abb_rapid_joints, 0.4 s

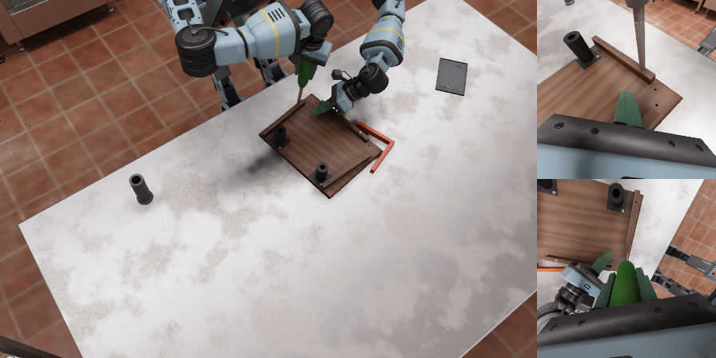R joints 127 24 -92 106 -80 92 -41, 445 -69 949, -6 -3 -100, -84 -54 6, 33. L joints 98 18 -88 72 -57 61 -106, 491 -44 792, -36 -69 -63, -68 65 -33, 0. Torso joints 378. Base. Camera 1117 -696 1961, -39 29 -88, 59 81 1
T_ROB_R: MoveAbsJ [127.5,24.2,-91.6,105.9,-79.9,91.9,-41.2], vmax, fine, tool0;
T_ROB_R: g_MoveTo 32.7;
T_ROB_L: MoveAbsJ [97.7,18.5,-88.5,72.4,-56.6,61.3,-105.6], vmax, fine, tool0;
T_ROB_L: g_MoveTo 0.0;
Set_torso [377.6];
Set_base [0.0,0.0,0.0];

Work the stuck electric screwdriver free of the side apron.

T_ROB_R: MoveAbsJ [127.6,24.5,-91.7,106.7,-81.0,91.4,-40.7], vmax, fine, tool0;
T_ROB_R: g_MoveTo 0.0;
T_ROB_L: MoveAbsJ [97.5,18.2,-89.1,71.7,-57.6,60.8,-105.6], vmax, fine, tool0;
T_ROB_L: g_MoveTo 0.2;
Set_base [-0.1,0.0,0.0];
